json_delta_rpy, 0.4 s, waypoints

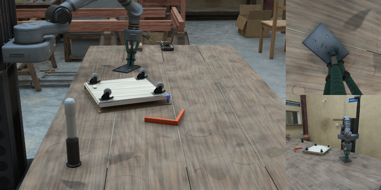R 538 318 21, -10 -5 -99, -85 52 6, 9. Base. Camera 569 -2021 649, 2 94 -33, 100 -2 -1

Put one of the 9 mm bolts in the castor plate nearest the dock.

{"arm": {"position": {"x": 0.3, "y": -1.9, "z": 116.2}, "rotation": {"roll": 0.0, "pitch": 0.1, "yaw": 0.1}, "grip": 0.05}}
